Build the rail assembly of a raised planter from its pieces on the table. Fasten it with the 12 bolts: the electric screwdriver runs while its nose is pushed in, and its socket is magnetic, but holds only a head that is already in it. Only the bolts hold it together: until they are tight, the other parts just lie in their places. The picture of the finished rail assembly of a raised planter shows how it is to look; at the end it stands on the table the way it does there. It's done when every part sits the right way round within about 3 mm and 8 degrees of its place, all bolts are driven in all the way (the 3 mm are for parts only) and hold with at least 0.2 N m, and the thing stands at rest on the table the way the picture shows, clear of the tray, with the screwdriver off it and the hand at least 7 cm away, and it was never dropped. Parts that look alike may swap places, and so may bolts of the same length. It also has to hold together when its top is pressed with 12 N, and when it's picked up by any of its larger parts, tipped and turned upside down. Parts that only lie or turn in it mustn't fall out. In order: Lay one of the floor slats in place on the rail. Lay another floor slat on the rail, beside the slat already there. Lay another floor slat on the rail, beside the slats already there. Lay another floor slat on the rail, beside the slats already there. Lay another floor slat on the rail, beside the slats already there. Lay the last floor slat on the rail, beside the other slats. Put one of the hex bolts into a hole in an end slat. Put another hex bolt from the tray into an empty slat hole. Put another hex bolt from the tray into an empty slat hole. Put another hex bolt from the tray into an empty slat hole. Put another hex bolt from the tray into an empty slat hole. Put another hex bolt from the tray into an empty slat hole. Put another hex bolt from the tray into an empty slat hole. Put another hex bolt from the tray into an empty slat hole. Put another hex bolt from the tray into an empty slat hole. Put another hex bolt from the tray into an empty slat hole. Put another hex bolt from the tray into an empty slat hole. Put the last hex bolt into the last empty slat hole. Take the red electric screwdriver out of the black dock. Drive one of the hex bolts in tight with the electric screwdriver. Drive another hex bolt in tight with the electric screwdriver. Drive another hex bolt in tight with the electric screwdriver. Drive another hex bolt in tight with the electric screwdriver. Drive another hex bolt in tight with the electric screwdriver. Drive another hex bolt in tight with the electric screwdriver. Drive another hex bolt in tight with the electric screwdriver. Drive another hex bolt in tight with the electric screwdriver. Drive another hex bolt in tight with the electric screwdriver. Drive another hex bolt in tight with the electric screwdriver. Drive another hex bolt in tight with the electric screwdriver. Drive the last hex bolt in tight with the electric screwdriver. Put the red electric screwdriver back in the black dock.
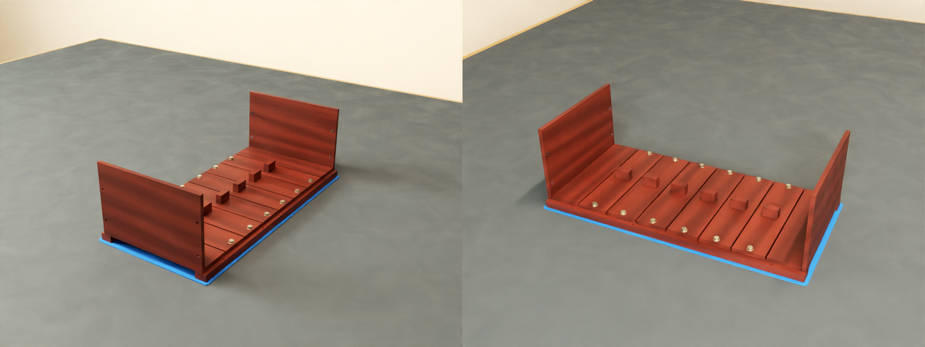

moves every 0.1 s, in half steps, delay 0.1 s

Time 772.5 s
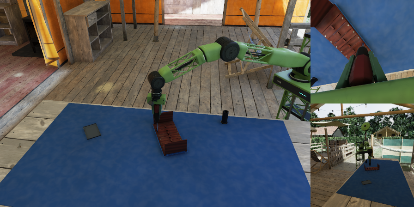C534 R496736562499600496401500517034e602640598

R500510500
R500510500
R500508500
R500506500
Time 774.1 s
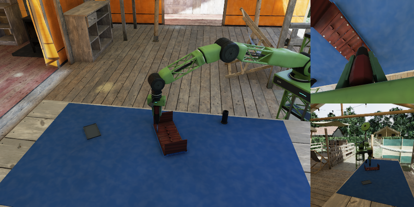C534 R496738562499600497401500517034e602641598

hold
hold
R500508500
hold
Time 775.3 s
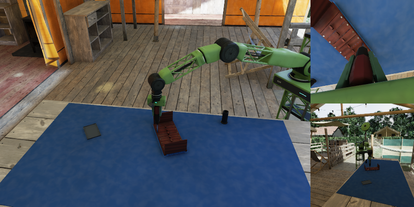C534 R496738563499600496401500517034e602641598

hold
R500508500
hold
R500510500
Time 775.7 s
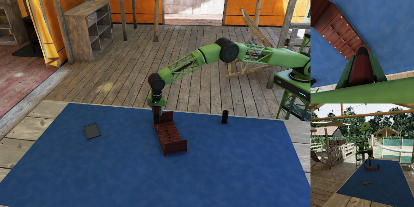C534 R496739563499600496401500517034e602641598

hold
R500508500
hold
hold
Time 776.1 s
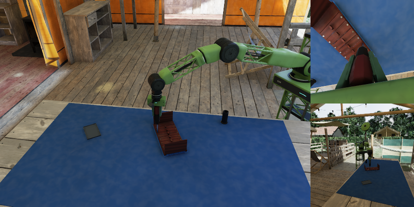C534 R496739563499600496401500517034e602641598

R500508500
hold
R500510500
hold
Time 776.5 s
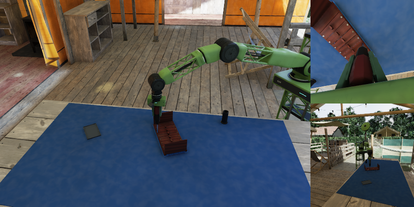C534 R496739563499600496401500517034e602641598

R500508500
hold
R500508500
hold
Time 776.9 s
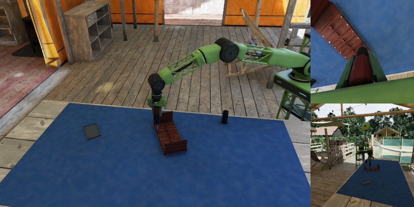C534 R496739563499600496401500517034e602641598

hold
R500510500
hold
R500508500
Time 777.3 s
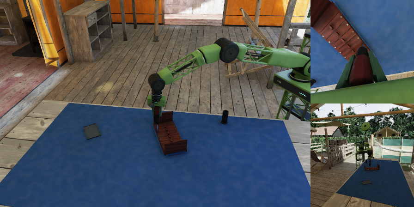C534 R496739563499600496401500517034e602641598

hold
hold
R500510500
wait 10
R500498500
R500480500
R499470506
R498464516
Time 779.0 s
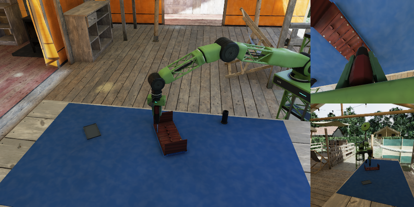C534 R496736563499600496401500517034e602640598

R494470531
R490484541
R491492539
R494494529
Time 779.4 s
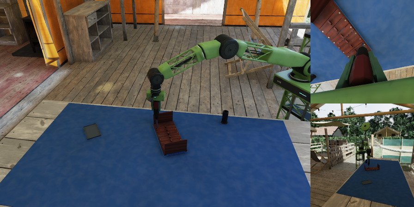C534 R494732571499600496401500517034e602637603

R498496516
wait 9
R500496500
hold
hold
hold
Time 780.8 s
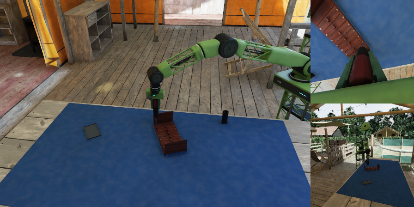C534 R494732573499600496401500517034e601636604

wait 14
R500498500
R498502498
R497506494
R499508494
R500508498
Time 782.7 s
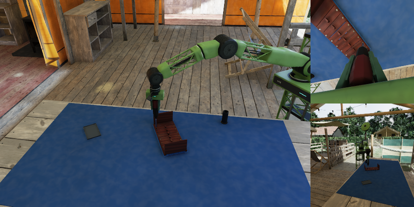C534 R494734572499600496401500517034e601638603

R500508500
R500510500
R500510500
R500508500
